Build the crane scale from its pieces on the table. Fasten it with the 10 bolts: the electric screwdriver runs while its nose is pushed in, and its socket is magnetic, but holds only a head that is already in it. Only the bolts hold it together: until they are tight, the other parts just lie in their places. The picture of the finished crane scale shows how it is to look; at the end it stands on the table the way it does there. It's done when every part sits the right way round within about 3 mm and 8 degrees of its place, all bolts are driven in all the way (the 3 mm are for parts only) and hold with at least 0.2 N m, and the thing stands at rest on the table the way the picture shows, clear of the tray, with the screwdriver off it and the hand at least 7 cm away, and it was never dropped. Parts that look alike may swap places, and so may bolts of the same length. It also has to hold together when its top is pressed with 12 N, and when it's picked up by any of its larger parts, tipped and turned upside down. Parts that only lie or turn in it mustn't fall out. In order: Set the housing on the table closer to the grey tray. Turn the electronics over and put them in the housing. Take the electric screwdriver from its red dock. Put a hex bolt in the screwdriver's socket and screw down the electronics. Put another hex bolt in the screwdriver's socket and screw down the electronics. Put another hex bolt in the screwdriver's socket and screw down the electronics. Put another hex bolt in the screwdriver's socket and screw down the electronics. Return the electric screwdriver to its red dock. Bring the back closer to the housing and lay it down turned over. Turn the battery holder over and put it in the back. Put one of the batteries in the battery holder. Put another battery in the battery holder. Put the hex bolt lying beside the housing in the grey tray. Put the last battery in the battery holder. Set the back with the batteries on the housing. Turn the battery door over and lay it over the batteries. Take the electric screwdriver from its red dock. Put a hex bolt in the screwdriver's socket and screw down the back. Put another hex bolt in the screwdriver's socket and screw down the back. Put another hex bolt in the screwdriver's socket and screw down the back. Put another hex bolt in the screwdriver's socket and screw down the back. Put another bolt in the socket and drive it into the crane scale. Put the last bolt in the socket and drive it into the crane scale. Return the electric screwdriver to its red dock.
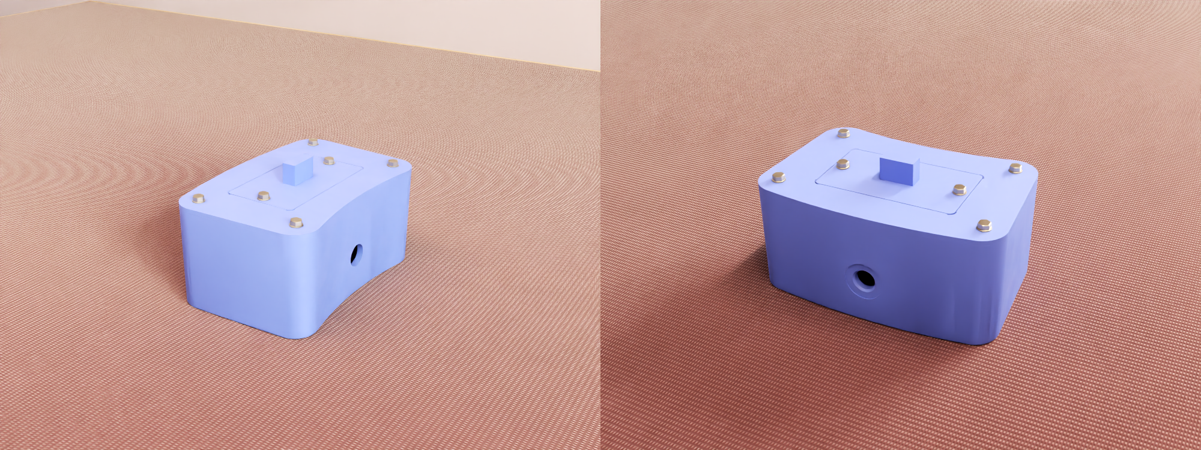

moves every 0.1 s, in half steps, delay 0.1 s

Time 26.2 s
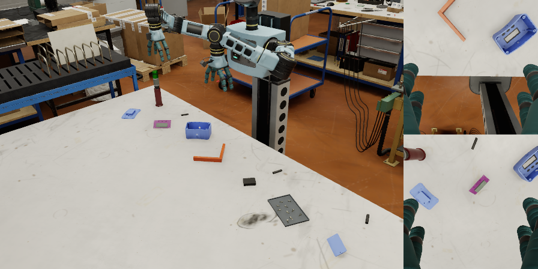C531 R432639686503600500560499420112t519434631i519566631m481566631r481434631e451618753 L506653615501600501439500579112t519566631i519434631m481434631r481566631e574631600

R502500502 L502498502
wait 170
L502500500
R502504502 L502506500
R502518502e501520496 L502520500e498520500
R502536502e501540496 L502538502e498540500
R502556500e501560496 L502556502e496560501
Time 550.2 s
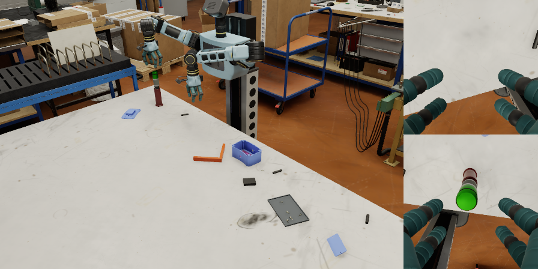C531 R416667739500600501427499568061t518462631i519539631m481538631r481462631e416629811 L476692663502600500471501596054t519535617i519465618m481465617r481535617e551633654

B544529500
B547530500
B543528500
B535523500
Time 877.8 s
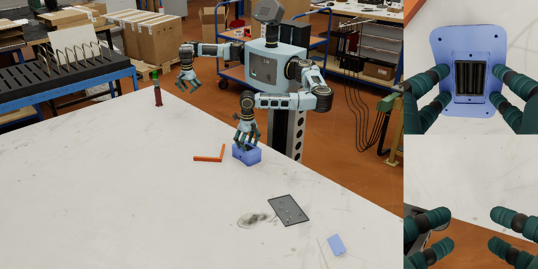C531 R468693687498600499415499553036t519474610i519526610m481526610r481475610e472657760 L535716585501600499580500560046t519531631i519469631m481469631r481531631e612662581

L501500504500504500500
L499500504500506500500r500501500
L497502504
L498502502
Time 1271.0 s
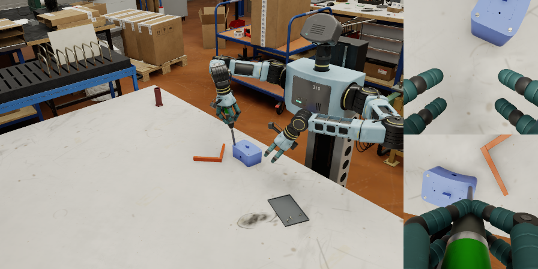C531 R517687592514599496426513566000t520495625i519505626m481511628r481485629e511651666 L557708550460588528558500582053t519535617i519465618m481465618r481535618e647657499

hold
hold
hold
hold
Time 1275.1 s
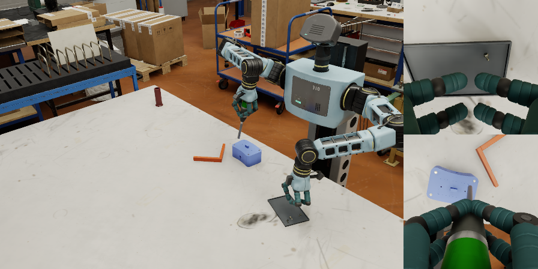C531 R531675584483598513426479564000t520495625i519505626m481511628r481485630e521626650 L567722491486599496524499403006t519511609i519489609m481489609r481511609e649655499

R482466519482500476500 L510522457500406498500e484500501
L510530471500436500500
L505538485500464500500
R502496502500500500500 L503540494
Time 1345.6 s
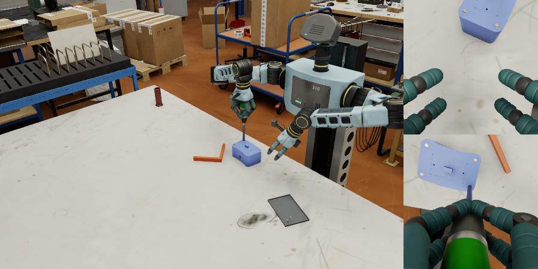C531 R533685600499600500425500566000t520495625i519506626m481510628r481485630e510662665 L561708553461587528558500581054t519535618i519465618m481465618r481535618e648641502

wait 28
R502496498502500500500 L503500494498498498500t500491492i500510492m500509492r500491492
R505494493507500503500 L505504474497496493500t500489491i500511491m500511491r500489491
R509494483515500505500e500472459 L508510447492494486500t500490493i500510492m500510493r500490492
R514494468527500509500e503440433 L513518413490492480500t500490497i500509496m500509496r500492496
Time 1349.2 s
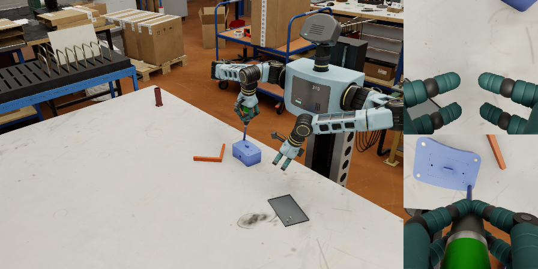C531 R536686593493597522425480563000t520495625i519506626m481510628r481485630e511651651 L563712534473594519553498585013t519513609i519484609m481484609r481516609e650642502

R519510457540500516500e550434402 L515526372481486470500t500494496i500510494m500510494r500490494
R513508466532500514500e546448419 L515528372481488470500i500510495m500510495r500490495
R507498475520500510500e540456442 L513528370481488470500
R504480480e532456470 L511526368479488470500t500503503i500496504m500496504r500504504e453516501
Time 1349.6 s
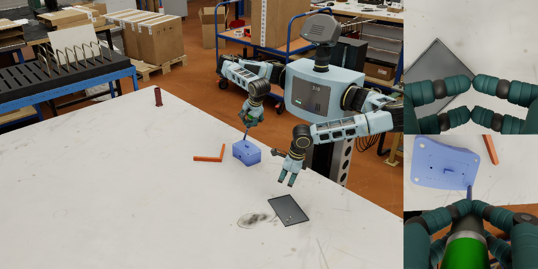C531 R538687586485589543428461557000t520495625i519506626m481510628r481485630e518640635 L566717512488599510546497589000t519508605i519493604m481493604r481507604e648643502

R494458489492500498500e522448504 L511524370479486470500i500495505m500495505r500505505
R476434499471500490500e507440558 L510526374481488470500t500503503
R457418512452500483500e494438605 L512530386483488472500
R447408522441500478500e486456634 L509536414486492479500i500499501
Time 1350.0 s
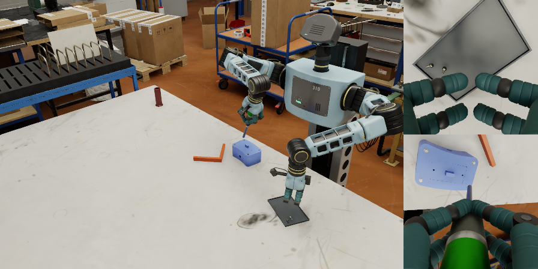C531 R536681584486591538427465559000t520495625i519506626m481510628r481485630e522632634 L568722491505600501540498592006t519512609i519489608m481489608r481511609e640645502

R446410526439500478500 L507540444489494486500
R455424524447500481500 L506544471
R466444518460500486500 L502542488
R480468510
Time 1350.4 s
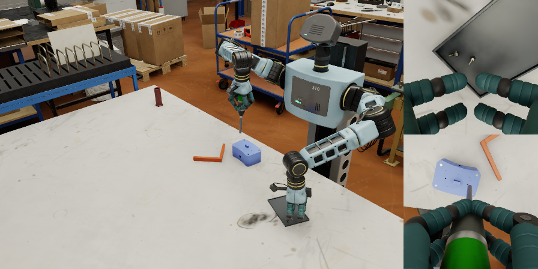C531 R528668587498600507425493565000t520495625i519506626m481510628r481485630e519627654 L569728482513599496536499593007t519512609i519489609m481489609r481511609e633649503

L502514500
L502504500
hold
hold
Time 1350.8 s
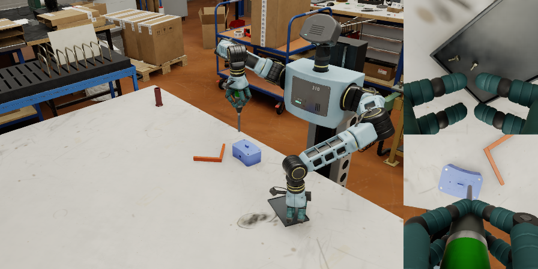C531 R526665587500600500425500566000t520495625i519506626m481510628r481485630e518628660 L569731481513599495536500593007t519512609i519489609m481489609r481511609e632650503

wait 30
L502502502
L500506502
L499512504
L499514504e498516498
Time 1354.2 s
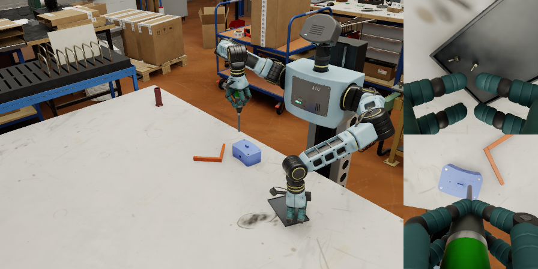C531 R526665587500600501425499566000t520495625i519506626m481510628r481485630e518628660 L569732481513599495536500593007t519512609i519489609m481489609r481511609e632651503

L501514506
L501512506e501520496
L501512504
L500510502
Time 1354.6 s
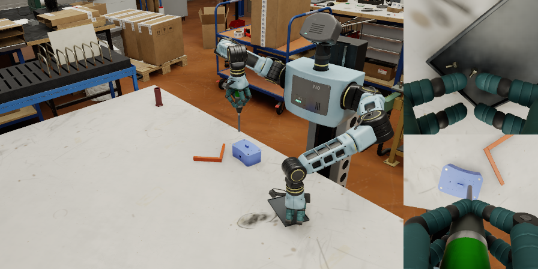C531 R526665587500600501425499566000t520495625i519506626m481510628r481485630e518627660 L568734482513599495536500593007t519512609i519489609m481489609r481511609e632653502

L502510500
hold
hold
Li500499501
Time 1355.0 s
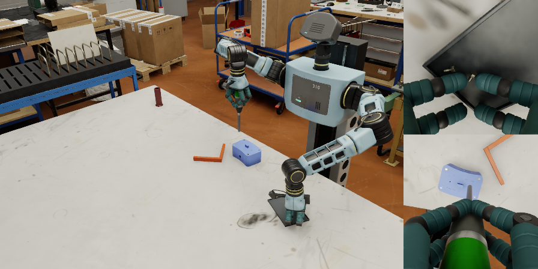C531 R526665587500600501425499566000t520495625i519506626m481510628r481485630e518627660 L568735482513599495536500593006t519511608i519489608m481489609r481511609e632654502

Lt500500501
hold
hold
hold
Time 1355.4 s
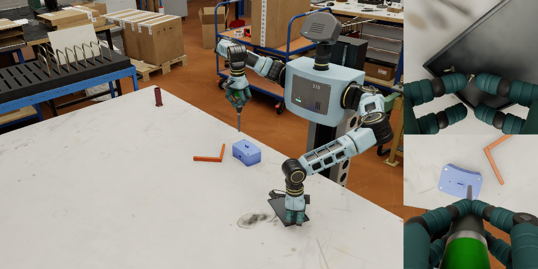C531 R526665587500600501425499566000t520495625i519506626m481510628r481485630e518627660 L568735482513599495536500593006t519511608i519489608m481489609r481511609e632654502

Lt500501502i500499502m500499501
Li500498502
L502502500
L502498500
L504492501
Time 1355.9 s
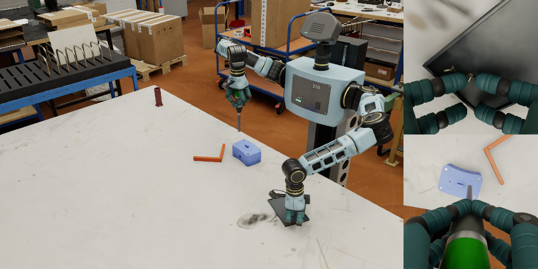C531 R526665587500600501425499566000t520495625i519506626m481510628r481485630e518627660 L568735482512599495536500593006t519511609i519489609m481489609r481511609e632654502

L504490501
Lt500501501
Lt500500499i500500499
Li500501499
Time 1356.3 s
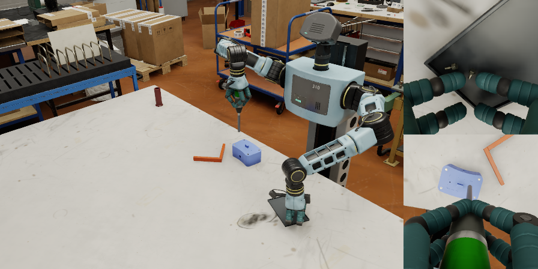C531 R526666587500600501425499566000t520495625i519506626m481510628r481485630e518627660 L568734482513599495536500593008t519512610i519487610m481488609r481511609e633654502

hold
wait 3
L500498502500496502500
L498498502500494502500
L498502502
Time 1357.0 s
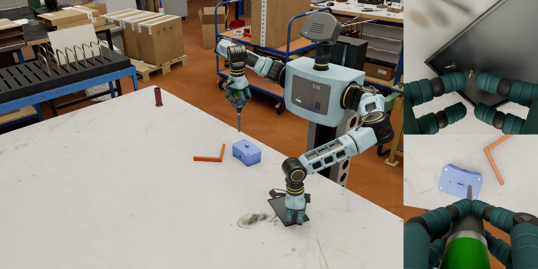C531 R526665587500600501425499566000t520495625i519506626m481510628r481485630e518627660 L568734482513599495536500593007t519512609i519488609m481488609r481511609e633654502

L498506500
L500508500
L502508500
hold
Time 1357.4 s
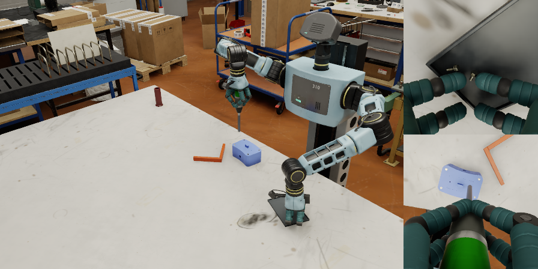C531 R526665587500600501425499566000t520495625i519506626m481510628r481485630e518627660 L568735482512599495534500594007t519512609i519488609m481488609r481511609e632654502

hold
hold
L502502500
hold
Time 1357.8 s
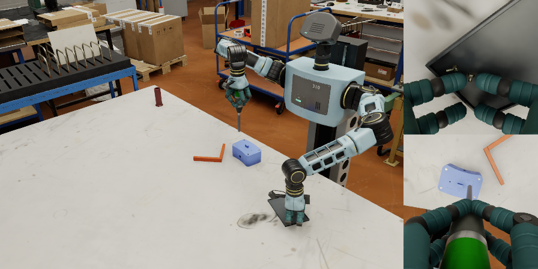C531 R526665587500600501425499566000t520495625i519506626m481510628r481485630e518627660 L568735482512599495534500594006t519511609i519489609m481488609r481511609e632654502

hold
hold
Lt500500501
hold
Li500499501
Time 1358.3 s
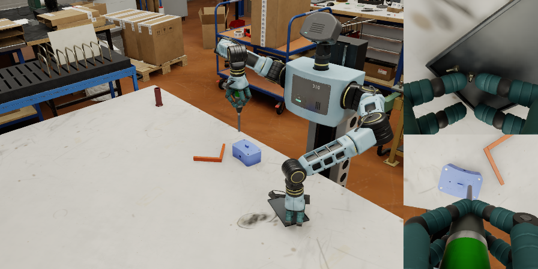C531 R526665587500600501425499566000t520495625i519506626m481510628r481485630e518627660 L568735481512599495534500594006t519511609i519489609m481488609r481511609e632654502

Lt500499501i500500501m500502499r500499500
Lt500495500i500504500m500505499r500495500
hold
Lt500495500i500505500m500500499r500495500
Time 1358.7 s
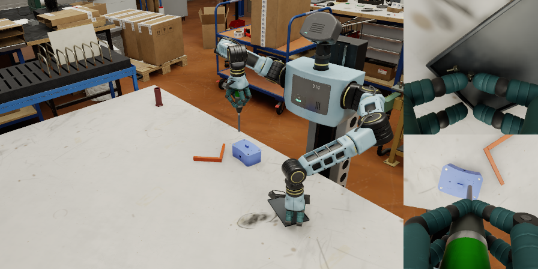C531 R526665587500600501425499566000t520495625i519506626m481510628r481485630e518627660 L568735481512599495534500594004t519509609i519489609m481489609r481510609e632654502

Lt500501501i500504501m500499500r500496500
Lt500501500i500501500m500502499r500499499
L502502502t500499499i500502498m500505498r500498498
hold
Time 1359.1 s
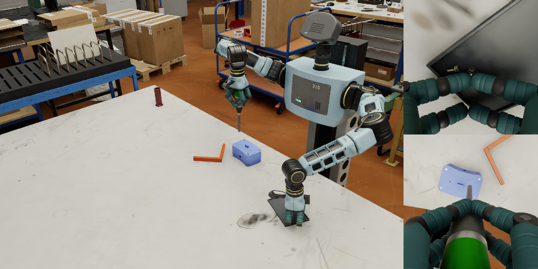C531 R526665587500600501425499566000t520495625i519506626m481510628r481485630e518627660 L568735481512599495534500594000t519507609i519493609m481490609r481505609e632654502

hold
hold
Lt500498499i500503498m500506497r500497498
Lt500496497i500506496m500509494r500494496
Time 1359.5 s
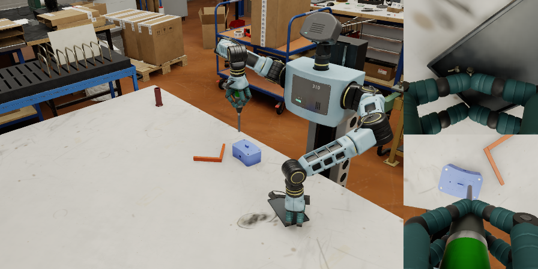C531 R526665587500600501425499566000t520495625i519506626m481510628r481485630e518627660 L568735481512599495534500594000t519506608i519493608m481491609r481505608e632654502

Lt500495497i500508495m500510493r500493495
Lm500510493
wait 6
L503498507
L501488506
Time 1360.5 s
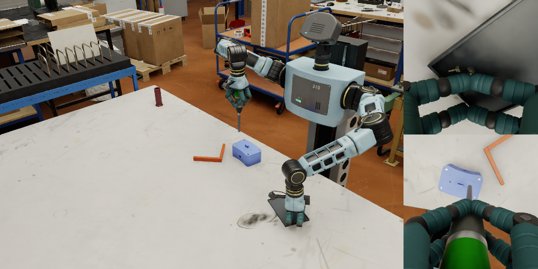C531 R526665587500600501425499566000t520495625i519506626m481510628r481485630e518627660 L568735481512599495534500594000t519505608i519495607m481491609r481503607e632654502

L501478506
L501466506
L501466504t500495497m500510493
L501476504i500507494
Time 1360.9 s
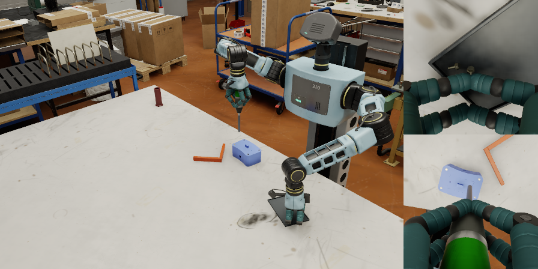C531 R526665587500600501425499566000t520495625i519506626m481510628r481485630e518627660 L568733482512599495534500594000t519505608i519495608m481493609r481503607e632653502

L502488502r500494495
Li500508494r500493495
Lt500495496
hold
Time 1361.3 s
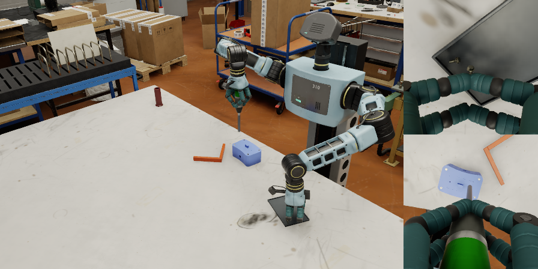C531 R526665587500600501425499566000t520495625i519506626m481510628r481485630e518627660 L568730482512599495534500594000t519505608i519495608m481493609r481504607e633652502

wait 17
L504498501500502500500
L509498498502518502500
L513498494503538505500
L518496491505556507500
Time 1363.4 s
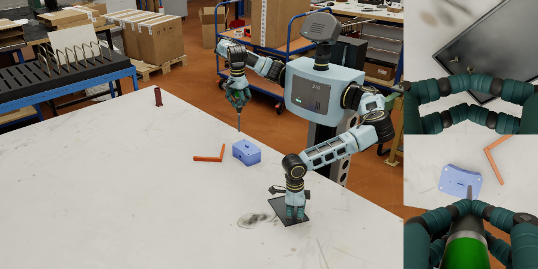C531 R526665587500600501425499566000t520495625i519506626m481510628r481485630e518627660 L568730482512599495536500593000t519505608i519495608m481493609r481503607e633652502

L520496490506564509500
L520500490506564509500
L518506491505558507500
L513516494503540505500
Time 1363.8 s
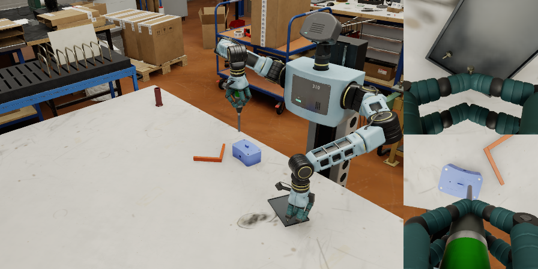C531 R526665587500600501425499566000t520495625i519506626m481510628r481485630e518627660 L571730480506600495564500577000t519505608i519495608m481493609r481503607e639653500

L509526498
L504526501
L502520502
hold
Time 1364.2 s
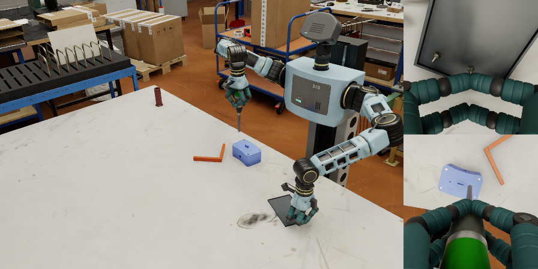C531 R526665587500600501425499566000t520495625i519506626m481510628r481485630e518627660 L572733479503600496576500565000t519505608i519495608m481493609r481503607e641655500

hold
hold
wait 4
Lt500498498i500504497m500504497r500497498
Lt500501500i500499500m500499500r500501500
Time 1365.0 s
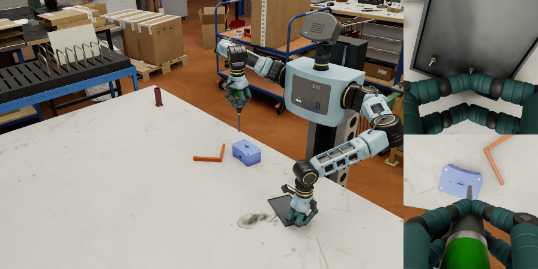C531 R526665587500600501425499566000t520495625i519506626m481510628r481485630e518627660 L572735479503600496576500565000t519505608i519495608m481493609r481503607e641655500

Lt500503500i500497500m500498500r500502500
Lt500504500i500496500m500497500r500504500
Lt500504500r500504500
Lt500503501i500497501r500504501
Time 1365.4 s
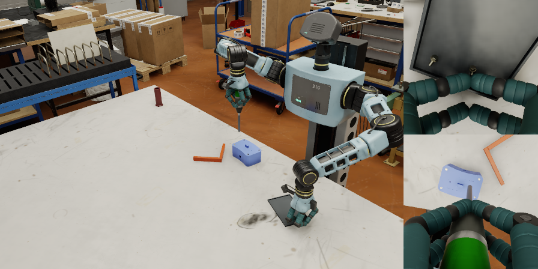C531 R526665587500600501425499566000t520495625i519506626m481510628r481485630e518627660 L572735479503600496576500565000t519507608i519493608m481491610r481506607e641655500

hold
hold
L502496502r500501501
L502490502r500501501
L501484504
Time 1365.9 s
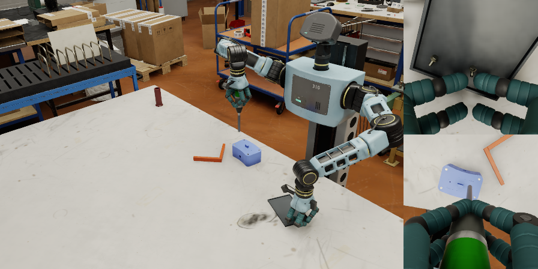C531 R526665587500600501425499566000t520495625i519506626m481510628r481485630e518627660 L572735479503600496576500565004t519510609i519490609m481489609r481510608e641655500

L499480504
L499482504e498488502
hold
hold
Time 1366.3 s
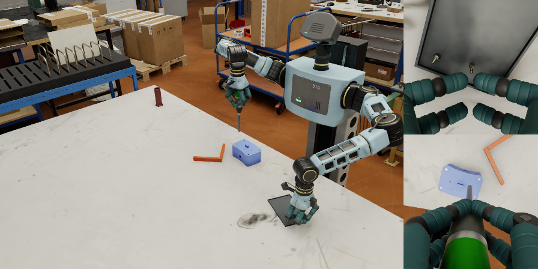C531 R526665587500600501425499566000t520495625i519506626m481510628r481485630e518627660 L572732479503600496576500565004t519510609i519490609m481489609r481510609e642654500

hold
L502498502
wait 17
L502500502
L500504502500504502500
L500508502500508502500
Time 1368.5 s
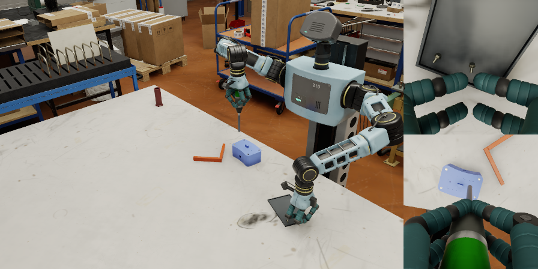C531 R526665587500600501425499566000t520495625i519506626m481510628r481485630e518626660 L572732480503600496576500565004t519510609i519490609m481489609r481510609e641653500

L500510502500510500500
L499512504502508500500
L499512504
L499510504
